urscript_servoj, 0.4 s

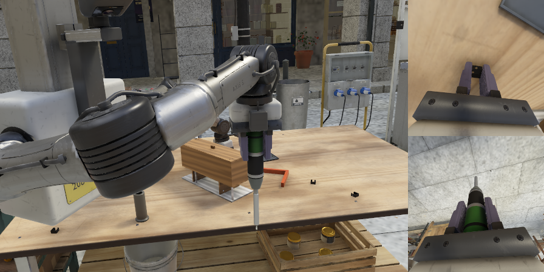R joints 105 9 -83 90 105 -99 -34, 468 53 384, 0 -1 -100, 88 47 0, 33. L joints 88 110 -134 62 116 -44 -1, 68 849 16, 7 11 -99, 83 -56 0, 18. Torso joints 302. Base. Camera 664 -569 629, -42 85 -30, 90 43 -6
servoj([1.8259, 0.1546, -1.4487, 1.5777, 1.8293, -1.7334, -0.5997]) # right
rq_move(165) # right
servoj([1.5439, 1.9173, -2.3347, 1.0876, 2.0205, -0.7653, -0.0105]) # left
rq_move(206) # left
set_torso([0.302])
set_base([0.000, 0.000, 0.0000])

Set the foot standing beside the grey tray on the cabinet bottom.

servoj([1.8270, 0.1540, -1.4477, 1.5761, 1.8298, -1.7342, -0.6012]) # right
rq_move(254) # right
servoj([1.4882, 1.9372, -2.2459, 1.1180, 1.9889, -0.7943, 0.0126]) # left
rq_move(254) # left
